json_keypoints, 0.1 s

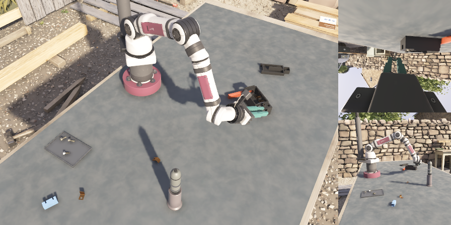R 416 -333 82, 88 27 -40, -27 96 7, 13. Camera -66 -1007 880, 13 67 -73, 98 -18 0
{"arm": {"points": [311.1, -365.5, 129.7, 420.8, -348.7, 81.0, 411.8, -316.5, 83.5]}}

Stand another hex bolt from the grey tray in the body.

{"arm": {"points": [340.2, -334.5, 117.8, 452.0, -308.2, 81.7, 445.7, -288.7, 82.3]}}
